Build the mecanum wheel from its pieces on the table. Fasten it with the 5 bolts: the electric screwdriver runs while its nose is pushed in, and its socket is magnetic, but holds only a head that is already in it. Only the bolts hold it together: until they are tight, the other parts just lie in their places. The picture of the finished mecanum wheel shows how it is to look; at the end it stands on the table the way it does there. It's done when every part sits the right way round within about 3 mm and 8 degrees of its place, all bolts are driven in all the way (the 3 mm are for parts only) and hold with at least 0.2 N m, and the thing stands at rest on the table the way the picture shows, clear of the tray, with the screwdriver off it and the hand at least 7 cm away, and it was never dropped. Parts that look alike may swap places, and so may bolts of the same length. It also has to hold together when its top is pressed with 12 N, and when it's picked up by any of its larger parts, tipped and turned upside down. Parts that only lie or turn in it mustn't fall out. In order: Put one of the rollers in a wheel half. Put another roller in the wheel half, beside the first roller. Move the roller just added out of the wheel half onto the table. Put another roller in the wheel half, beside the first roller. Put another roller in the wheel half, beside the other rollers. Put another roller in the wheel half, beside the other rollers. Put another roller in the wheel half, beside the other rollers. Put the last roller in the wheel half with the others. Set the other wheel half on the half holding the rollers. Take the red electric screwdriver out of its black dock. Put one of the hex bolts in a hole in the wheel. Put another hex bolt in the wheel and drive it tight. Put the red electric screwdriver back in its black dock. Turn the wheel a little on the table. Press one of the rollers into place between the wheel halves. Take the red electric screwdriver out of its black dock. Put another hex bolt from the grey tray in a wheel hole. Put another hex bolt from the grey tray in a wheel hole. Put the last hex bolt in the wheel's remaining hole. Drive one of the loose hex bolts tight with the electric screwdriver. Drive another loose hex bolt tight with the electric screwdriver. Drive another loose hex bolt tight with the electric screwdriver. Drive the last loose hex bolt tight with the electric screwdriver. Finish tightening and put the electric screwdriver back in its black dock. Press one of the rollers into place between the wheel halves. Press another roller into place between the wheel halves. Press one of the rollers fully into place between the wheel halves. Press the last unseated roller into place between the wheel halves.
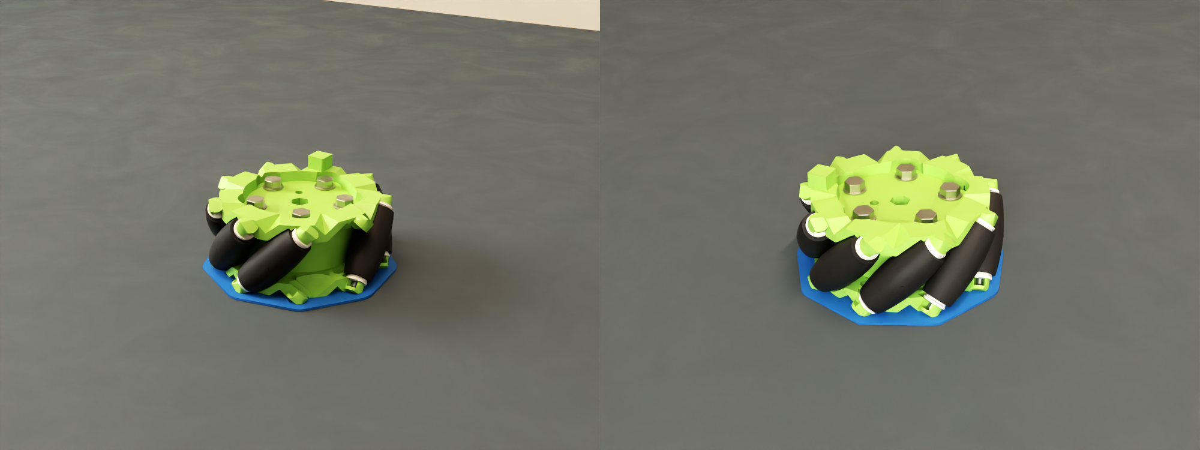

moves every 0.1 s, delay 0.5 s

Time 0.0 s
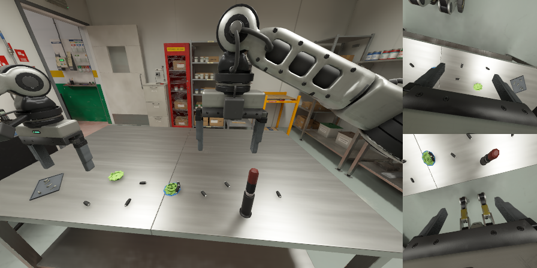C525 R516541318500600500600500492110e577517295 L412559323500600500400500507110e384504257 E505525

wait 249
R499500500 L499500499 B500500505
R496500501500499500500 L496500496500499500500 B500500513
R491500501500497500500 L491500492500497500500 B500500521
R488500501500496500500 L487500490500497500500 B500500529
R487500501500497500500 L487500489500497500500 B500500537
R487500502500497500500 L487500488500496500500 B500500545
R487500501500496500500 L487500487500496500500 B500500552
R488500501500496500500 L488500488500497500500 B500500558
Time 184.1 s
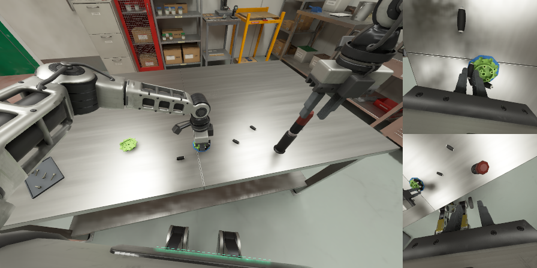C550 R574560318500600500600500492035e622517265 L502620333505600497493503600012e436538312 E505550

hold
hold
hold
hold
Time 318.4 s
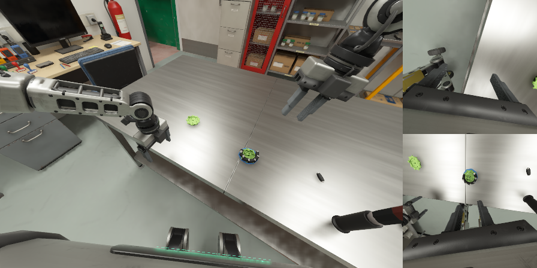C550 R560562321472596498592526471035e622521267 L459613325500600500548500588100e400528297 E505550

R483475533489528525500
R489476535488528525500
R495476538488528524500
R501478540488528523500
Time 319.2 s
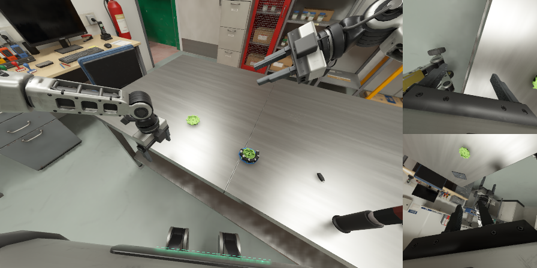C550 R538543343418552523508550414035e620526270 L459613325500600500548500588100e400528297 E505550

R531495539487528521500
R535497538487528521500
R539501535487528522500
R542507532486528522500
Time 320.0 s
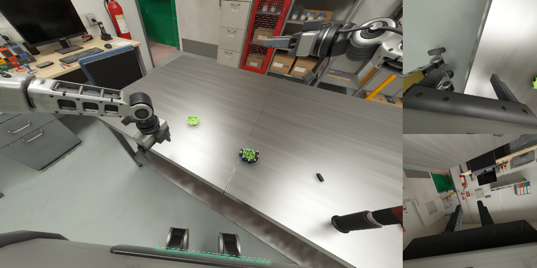C550 R558534379439519577420486441035e620526271 L459614325500600500548500588100e400528297 E505550

R550524509488528518500e481471510
R546525505489527516500e485482510
R539527501489524514500
R533527498490522513500
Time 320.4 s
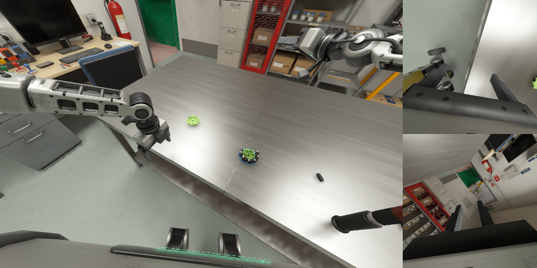C550 R577540390468522592414452482035e616510273 L459613325500600500548500588100e400528297 E505550

R533530494490523513500
R537535489489525514500
R537538485489526515500e502512504
R534537481489527515500e505517502
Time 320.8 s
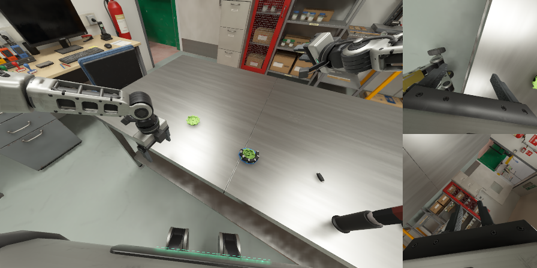C550 R597550393498533594430432522035e610502276 L459613325500600500548500588100e400528297 E505550

R531537476488527514500e508521500
R528537471488527513500e510523498
R525537468489527512500e509525498
R522537467489527511500e507527498
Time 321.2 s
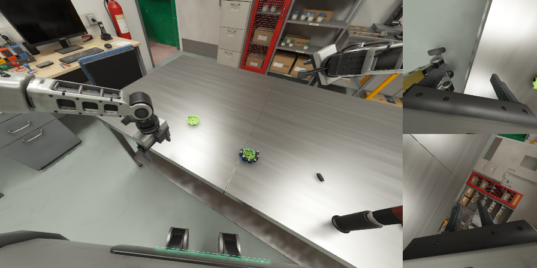C550 R610562389519547586454427550035e609504278 L459613325500600500548500588100e400528297 E505550

R519535465488527510500e506527499
R516532461487527510500
R512532457487527509500
R507531455486527508500
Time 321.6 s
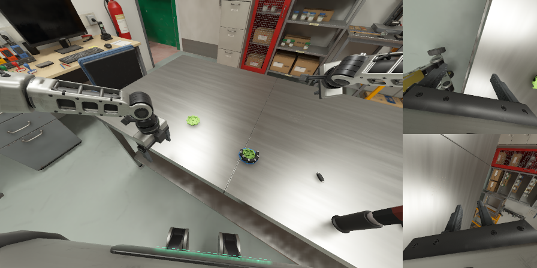C550 R623579378539566565494432573035e612513278 L459613325500600500548500588100e400528297 E505550

R502528454486527507500
R498527452485527507500
R495524450484527506500
R491520450484527506500
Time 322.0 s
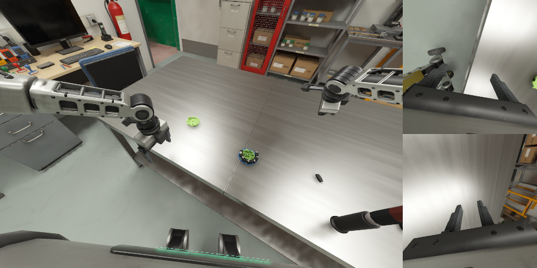C550 R631597360548583529539451578035e615525278 L459615325500600500548500588100e400529298 E505550

R487515450483527505500
R484512449481526504500e497509504
R481508451480526504500
R478505453479526504500
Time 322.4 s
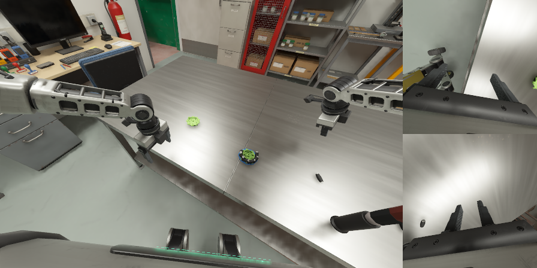C550 R632607342544590496568469566035e614529278 L459615325500600500548500588100e400529298 E505550

R479506459481522503500
R483510468485517502500
R488510480490511502500
R494510490495506501500
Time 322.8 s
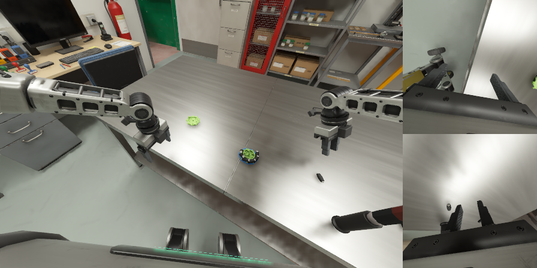C550 R626611320529586458591489540035e613531279 L459613325500600500548500588100e400527297 E505550

R498507497498502500500
R499503500499501500500
hold
R500500500
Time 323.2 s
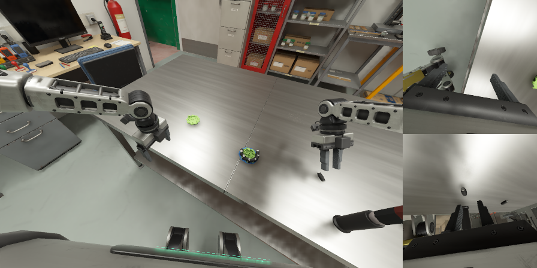C550 R617614304508572431599500511035e612538280 L459612325500600500548500588100e400527297 E505550

hold
hold
hold
hold
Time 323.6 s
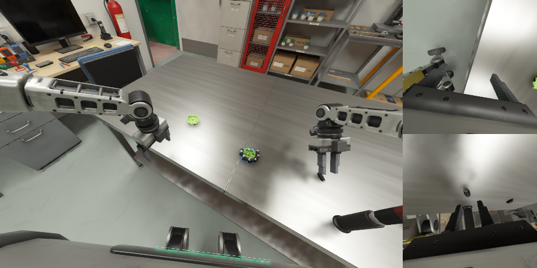C550 R617616303506570429600500509035e611540280 L459612325500600500548500588100e400528297 E505550

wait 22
R500501500
R500503501
R500506502
R499510502500501500500
R499514502
R499515501
R499513500
R500510500
